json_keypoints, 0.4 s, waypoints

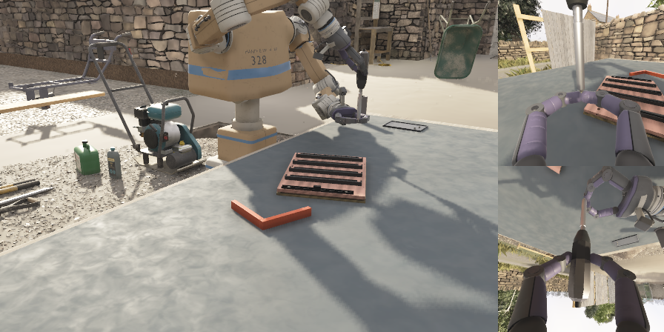R 526 -124 1027, 44 49 -75, -76 64 -3, 22, tips 0 -20 146, 0 19 145. L 533 -121 871, 77 -64 0, -64 -77 0, 0, tips 0 7 129, 0 -6 130. Base. Camera 1091 -1410 1196, -57 75 -33, 79 61 0
{"right": {"points": [473.5, -182.4, 1117.8, 542.5, -137.5, 1027.9, 510.0, -110.1, 1026.7], "thumb": [0.0, -19.9, 146.2], "index": [0.0, 19.1, 144.5]}, "left": {"points": [440.1, -45.3, 871.1, 526.4, -129.2, 871.2, 539.1, -113.8, 871.2], "thumb": [0.0, 7.2, 129.4], "index": [0.0, -5.6, 130.2]}, "base": [0.0, 0.0, 0.000]}

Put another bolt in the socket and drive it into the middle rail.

{"right": {"points": [473.3, -182.4, 1118.6, 536.4, -132.5, 1028.5, 515.7, -115.1, 1027.7], "thumb": [0.0, 13.0, 129.2], "index": [0.0, -24.9, 115.5]}, "left": {"points": [440.9, -44.5, 877.4, 527.2, -128.4, 877.1, 539.9, -113.0, 877.1], "thumb": [0.0, 3.3, 126.6], "index": [0.0, 0.6, 126.5]}}
